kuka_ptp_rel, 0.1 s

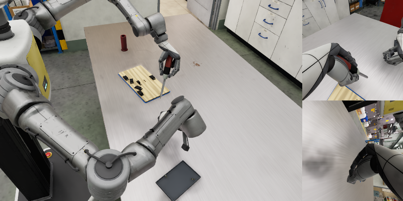R joints 50 67 -51 97 128 -68 -128, 606 -248 51, 40 48 -78, -77 64 -1, 0, tips 18 43 122, 20 59 123, 7 46 75, -11 44 67. L joints 103 42 -99 100 98 -36 63, 653 -56 187, -35 -30 -89, -88 42 21, 19, tips 15 -30 134, 26 -66 135, 7 -66 135, -11 -47 60. Torso joints 621. Base. Camera 327 -848 794, 22 70 -67, 95 -30 0

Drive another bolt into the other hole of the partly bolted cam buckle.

R: PTP_REL {A1 2.02, A2 0.38, A3 -0.93, A4 -1.98, A5 -0.30, A6 -5.79, A7 0.19}
R: GRIP(0.2)
L: PTP_REL {A1 1.56, A2 2.61, A3 -1.83, A4 4.28, A5 -3.27, A6 0.19, A7 0.71}
L: GRIP(4.2)
